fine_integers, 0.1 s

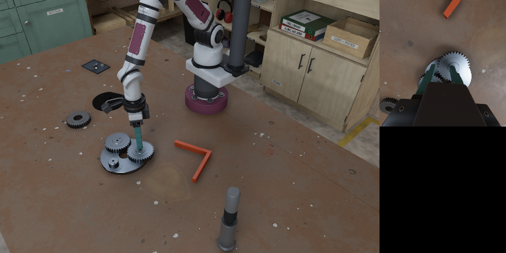R 358 59 46, 0 0 -100, 50 86 0, 37. Camera 737 746 758, -50 -57 -65, -75 66 0
35818,5942,4648,-8178,-30330,76,3732

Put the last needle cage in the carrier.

35887,5888,5716,-8174,-30336,79,3732
